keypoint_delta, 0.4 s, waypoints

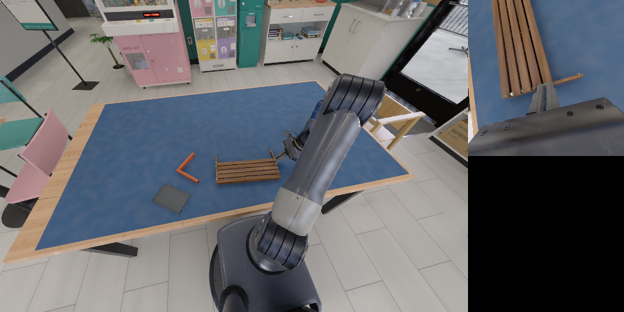R 224 651 467, -57 82 -5, -8 1 100, 6. Base. Camera 687, 0 80 60, 100 0 0

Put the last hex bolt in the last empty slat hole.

R500503500500500504501500495 B500500500
